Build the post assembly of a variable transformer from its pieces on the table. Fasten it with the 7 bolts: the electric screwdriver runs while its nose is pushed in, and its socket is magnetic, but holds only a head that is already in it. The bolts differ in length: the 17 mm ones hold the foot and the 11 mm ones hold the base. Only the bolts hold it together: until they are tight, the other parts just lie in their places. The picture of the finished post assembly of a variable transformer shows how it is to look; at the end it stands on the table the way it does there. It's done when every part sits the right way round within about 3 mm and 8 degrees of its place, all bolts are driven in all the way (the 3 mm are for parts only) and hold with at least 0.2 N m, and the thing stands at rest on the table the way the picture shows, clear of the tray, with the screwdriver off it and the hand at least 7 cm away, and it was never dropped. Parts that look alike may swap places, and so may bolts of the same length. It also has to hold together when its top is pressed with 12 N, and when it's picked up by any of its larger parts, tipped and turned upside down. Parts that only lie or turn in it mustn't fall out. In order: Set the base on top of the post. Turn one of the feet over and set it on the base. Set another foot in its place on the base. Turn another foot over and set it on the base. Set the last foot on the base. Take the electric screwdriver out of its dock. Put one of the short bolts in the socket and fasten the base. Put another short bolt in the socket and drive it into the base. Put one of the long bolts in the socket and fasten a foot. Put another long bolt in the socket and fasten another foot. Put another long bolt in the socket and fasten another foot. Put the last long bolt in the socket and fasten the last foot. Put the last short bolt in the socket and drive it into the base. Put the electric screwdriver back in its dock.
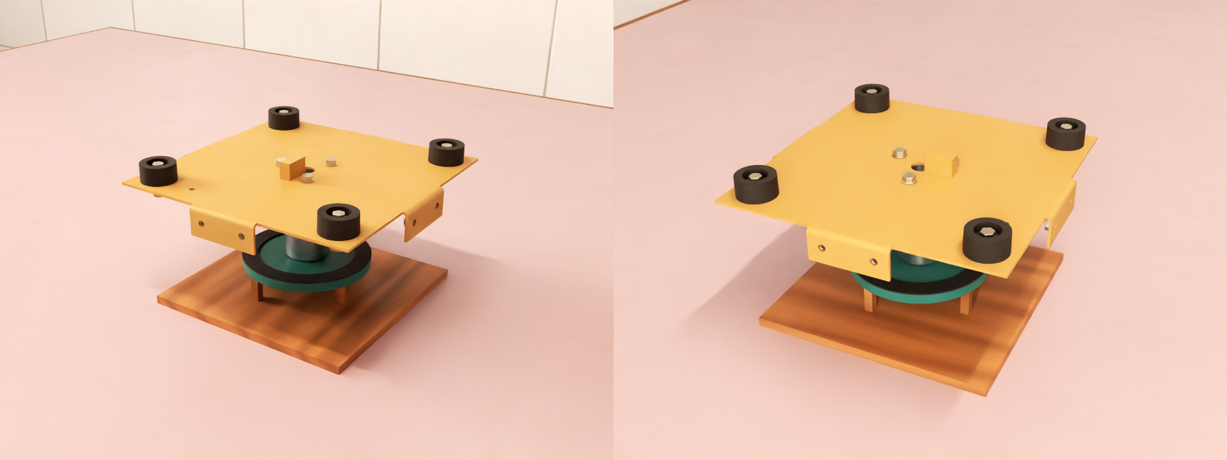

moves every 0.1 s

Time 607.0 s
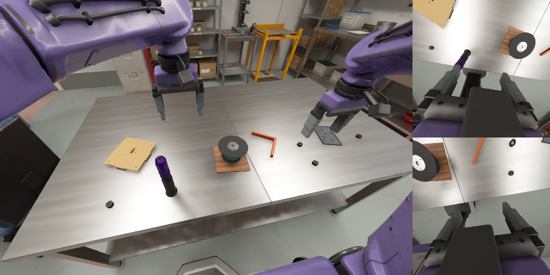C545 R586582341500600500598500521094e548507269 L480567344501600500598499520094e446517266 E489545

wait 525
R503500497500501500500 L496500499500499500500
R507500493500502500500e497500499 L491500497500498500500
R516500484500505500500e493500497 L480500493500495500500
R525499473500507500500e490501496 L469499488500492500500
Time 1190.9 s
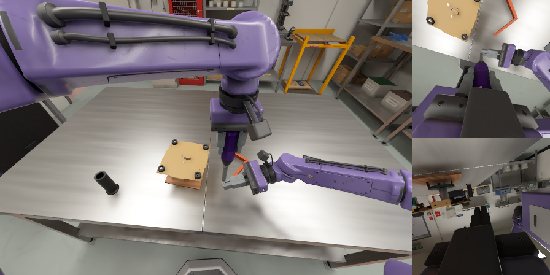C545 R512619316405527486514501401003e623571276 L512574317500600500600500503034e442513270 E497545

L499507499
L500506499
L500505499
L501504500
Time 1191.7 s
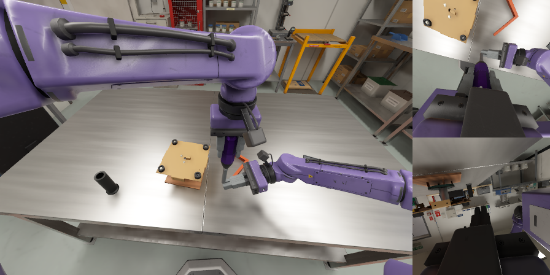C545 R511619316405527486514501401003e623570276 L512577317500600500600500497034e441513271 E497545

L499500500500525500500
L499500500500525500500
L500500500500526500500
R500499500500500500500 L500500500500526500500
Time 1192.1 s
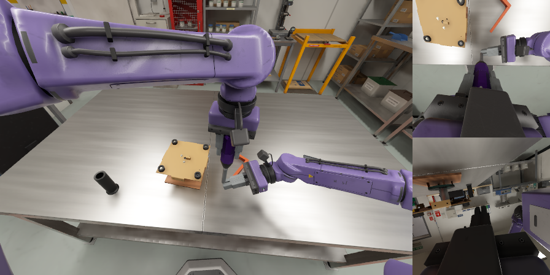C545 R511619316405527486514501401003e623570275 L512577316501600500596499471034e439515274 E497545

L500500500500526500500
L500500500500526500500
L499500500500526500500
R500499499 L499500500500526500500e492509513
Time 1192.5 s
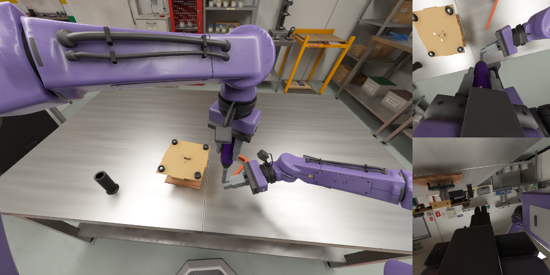C545 R511619317405527487514501401003e623570276 L512577316500600500584500446034e437517278 E497545

L499500500500526500500
L499500500500526500500
L499500500500526500500
L499499500500526500500
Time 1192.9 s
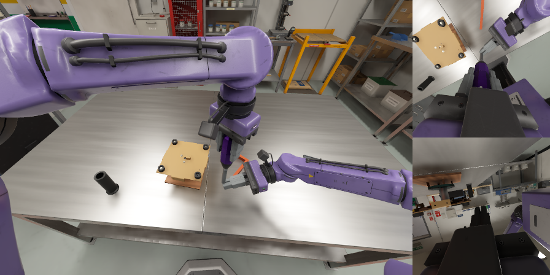C545 R512619316405527487514501401003e624570275 L512577316501600499566499425034e435520281 E497545

L499498500500526500500
L499498500500526500500e495510512
L500498500501525500500
L500499500501520500500
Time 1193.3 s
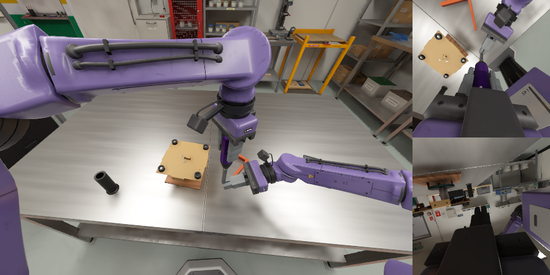C545 R512619316405527487514501401003e624570275 L512577316501600499542499409034e433523285 E497545

L499499500501514500500
L499499500500508500500
L499499500500505500500
hold
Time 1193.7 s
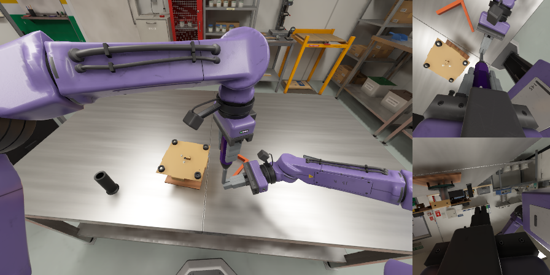C545 R512619316405527487514501401002e624570275 L512578316501600499531499405034e432524286 E497545

hold
hold
L500499499501500501500
hold
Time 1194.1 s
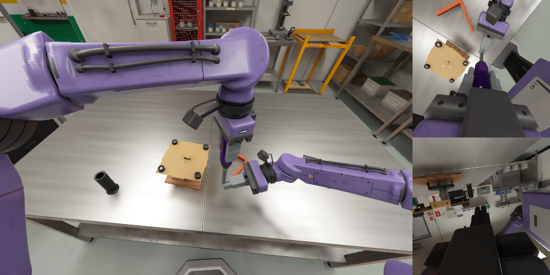C545 R512619316405527487514501401002e624570275 L512578316501600499530499404034e432525287 E497545

hold
hold
L499499500
hold
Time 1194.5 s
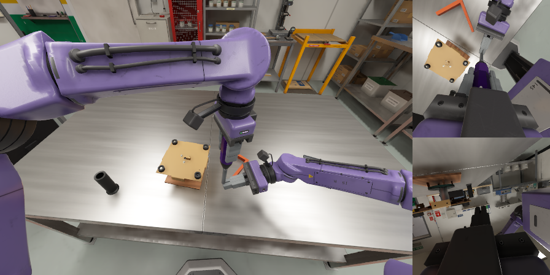C545 R512619316405527487514501401000e623570275 L512578316501600499530499404033e432524286 E497545

hold
hold
hold
hold
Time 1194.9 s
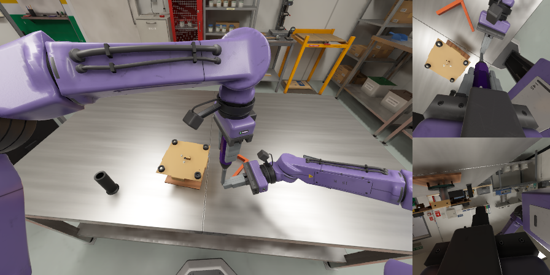C545 R512619316405527486514501401000e624570275 L512578316500600500530500404034e432524286 E497545

hold
R499500500
hold
hold
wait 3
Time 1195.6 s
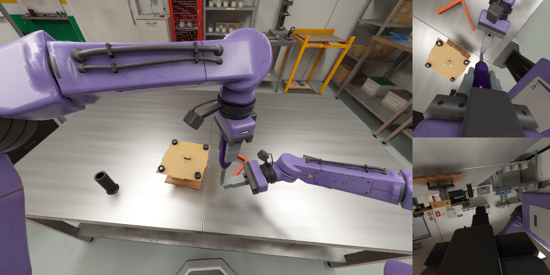C545 R512619316405527486514501401000e623570275 L512578316499600500530500404034e433524286 E497545

hold
hold
hold
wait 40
R499500499500500500514
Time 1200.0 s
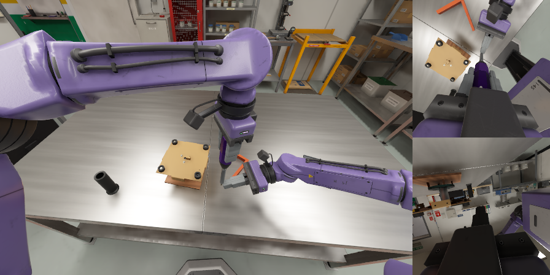C545 R512619316405527486514501401000e623570275 L512578316499600500530500404034e433524286 E497545

hold
R501499500 L500498499500500498490
R507499501 L496494499500500499490
R516499503500500499500 L489490500500500499490
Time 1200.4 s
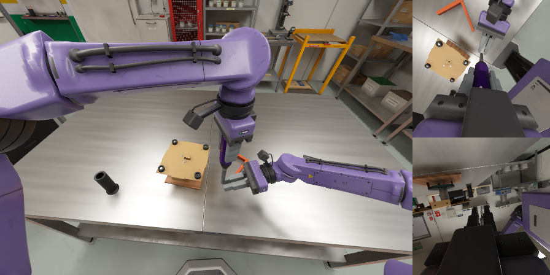C545 R512619316405527486514501401014e624570275 L512577316500600500530500404034e432524286 E497545

R531500505501500496500 L476485506500500499490
R545502508503500493500 L464483513e472501496
R557504512505499487500 L454487522500500500500
R565506516507498482495 L451494526
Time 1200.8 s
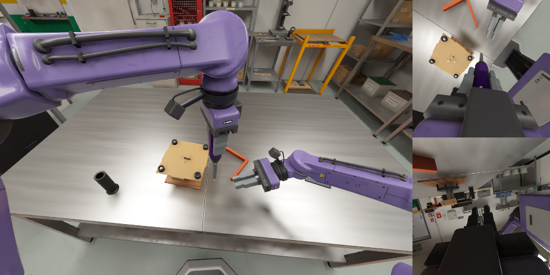C545 R523619319406533487514503401014e627571267 L503573319501600500530499404034e425524285 E497545

R570507520508498477500 L457505525
R573508521509498475500 L467512521
R574509521509498473500 L480515513
R575510521509498472500 L489513507
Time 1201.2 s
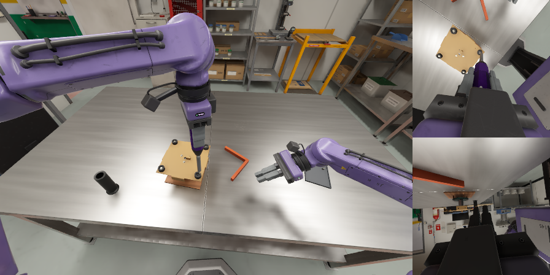C545 R545622325417555490518508402008e630574258 L491575326501600500530499404034e417527285 E497545

R576511522509497471500
R576511523509497471500
R577511523509496470500
R577511523509496470500
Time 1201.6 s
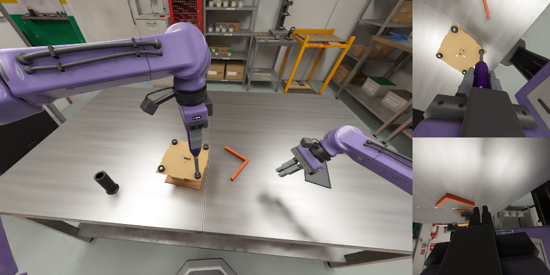C545 R568625332437577494523512404008e630575256 L490578326501600500530499404034e416528286 E497545

R578511523509495470500
R578511522508495469500
R578511522508495469500
R578510522507495469500
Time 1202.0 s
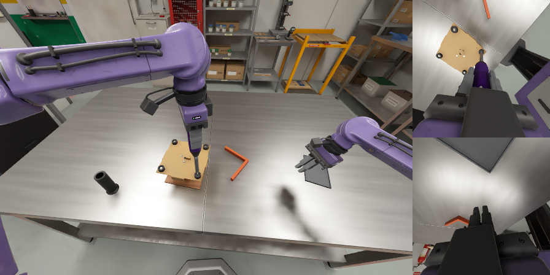C545 R591629339464593500532512406008e630573257 L490578326501600500530499404034e416528286 E497545

R579510523507495469500
R578510523507495469500e498494509
R575512523506495469500 Le500502503
R569514522506495471500
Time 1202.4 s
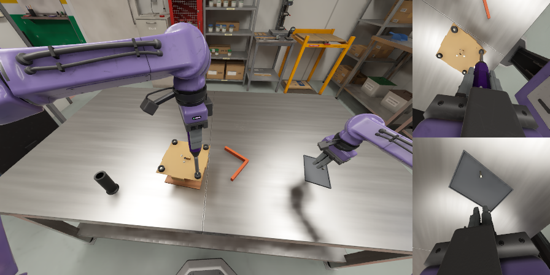C545 R615632346494600506540507409008e629571259 L490578326501600500530499404034e416528286 E497545

R558515518505496476500
R545516514504496481500
R530515509502497487500
R518513505501498491500
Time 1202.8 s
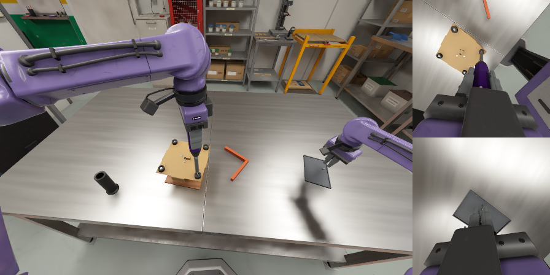C545 R630637351516598510544502410008e628570262 L490578326501600500529499404034e415529287 E497545

hold
R504504501
R501501500501500499500
hold
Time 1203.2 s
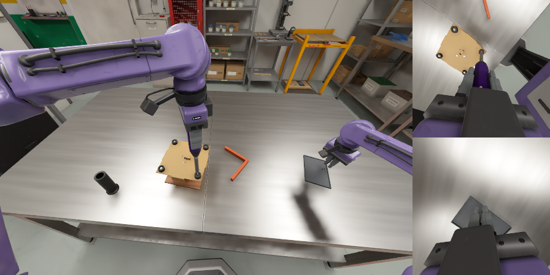C545 R632640351520597510545500411008e628570263 L490578326501600500530499404034e415529287 E497545

hold
hold
hold
hold
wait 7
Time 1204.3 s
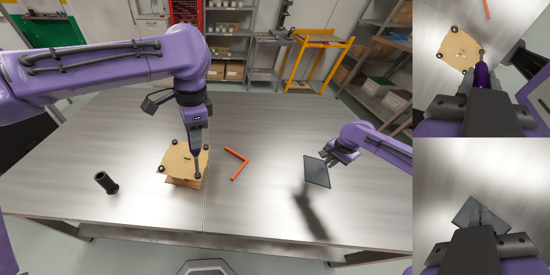C545 R632640351520597511545501411008e628570263 L490578326501600500530499404034e415529287 E497545

hold
hold
hold
hold
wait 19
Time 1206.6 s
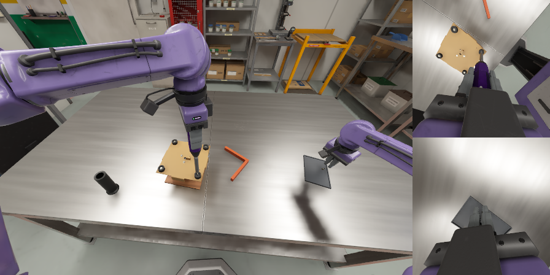C545 R632640351520597511545501411008e628570263 L490578326501600500530499404034e415529287 E497545

hold
hold
hold
hold
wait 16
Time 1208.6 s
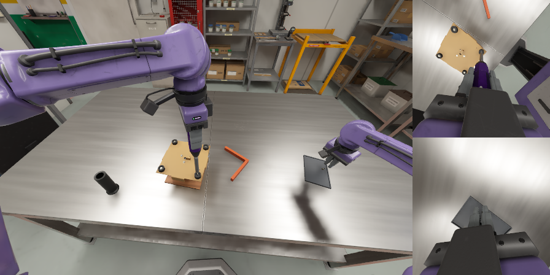C545 R632640351520597511545501411008e628570263 L490578326501600500530499404034e415529287 E497545

hold
hold
hold
hold
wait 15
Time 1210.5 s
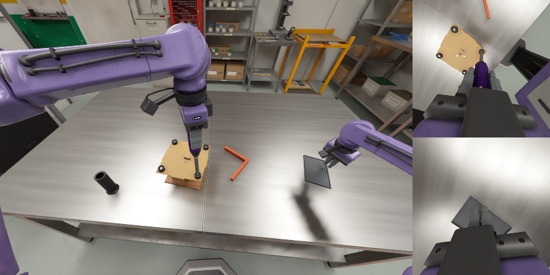C545 R632640351520597511545501411008e628570263 L490578326501600500530499404034e415529287 E497545

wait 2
R499500499499500502492
R497501498498500505500
R495503496496500509500
R492505493493500513500
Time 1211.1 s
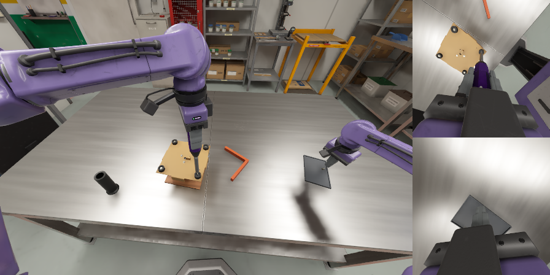C545 R632640351516598509545501411000e628570263 L490578326501600500530499404034e415529287 E497545

R491505492492500515500
R492504493493500513500
R494502495496500510500
R496500497498500506500
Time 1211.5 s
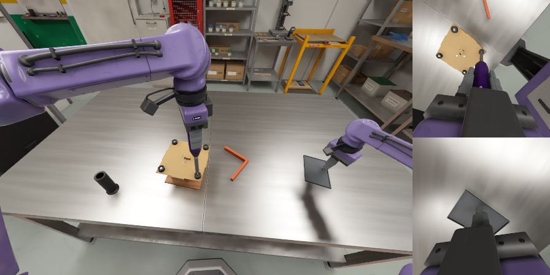C545 R629641349502600502545501411000e627569265 L490578326501600500530499404034e415529287 E497545

hold
hold
hold
hold
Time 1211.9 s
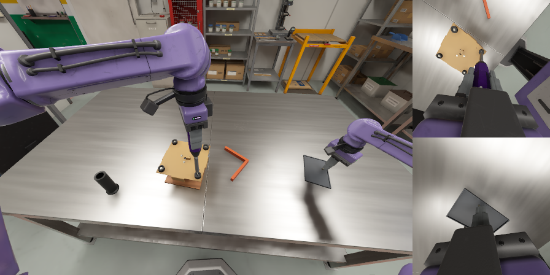C545 R629641348499600501545501411000e627569266 L490578326501600500530499404034e415529287 E497545

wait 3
R500502500
R500504499
R500505499
R499505499
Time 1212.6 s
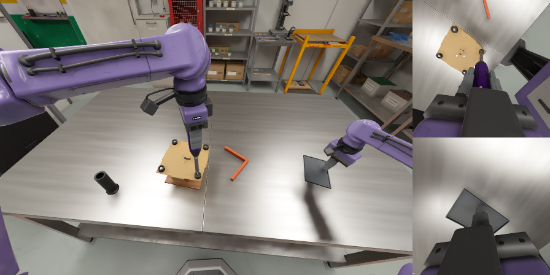C545 R629643348500600501545501411000e627569266 L490578326501600500530499404034e415529287 E497545

R499504500
R499503500
R500503500
R500502500
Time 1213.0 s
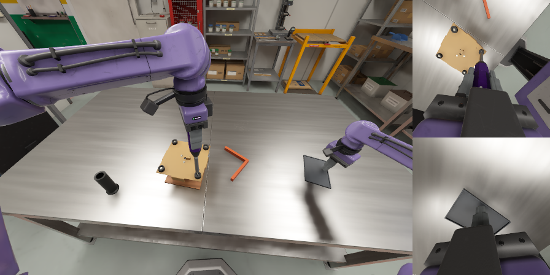C545 R629644348499600501545501411000e627569266 L490578326501600500530499404034e415529287 E497545

R500502500
R500502500
hold
R500501500
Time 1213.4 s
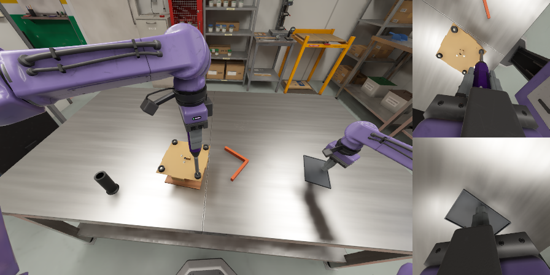C545 R629644349500600501545501411000e627569266 L490578326501600500530499404034e415529287 E497545

hold
hold
R500500500
hold
hold
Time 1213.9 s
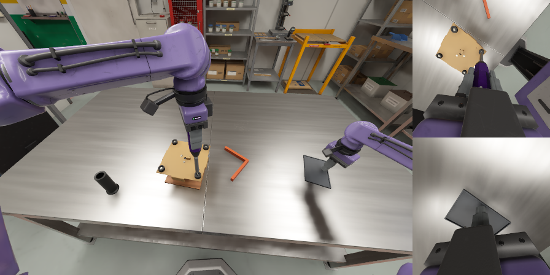C545 R629644349499600501545501411000e627569266 L490578326501600500530499404034e415529287 E497545

hold
hold
hold
hold
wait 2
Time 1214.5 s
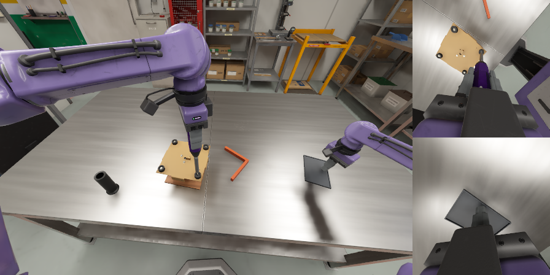C545 R629644349499600501545501411000e627569266 L490578326501600500530499404034e415529287 E497545

R499500501
R497500503
R495500505
R493501507
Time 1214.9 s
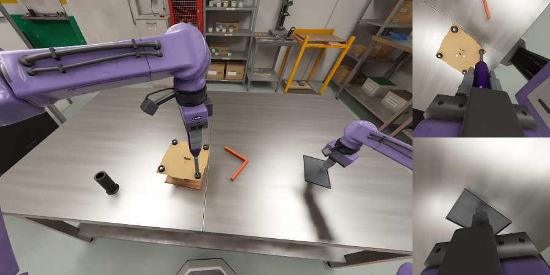C545 R628644349500600501545501411000e627568267 L490578326501600500530499404034e415529287 E497545

R492501508
R492501508
R493501508
R493500508
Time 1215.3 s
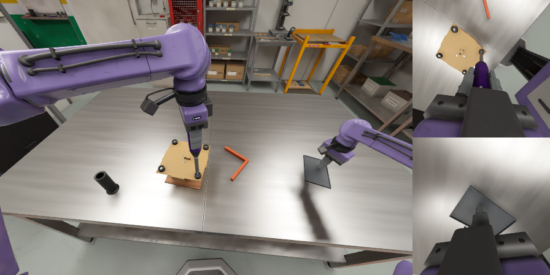C545 R626644352500600501545501411000e626567270 L490578326501600500530499404034e416529287 E497545

R493500508
R493500508
R494501506
R496501505
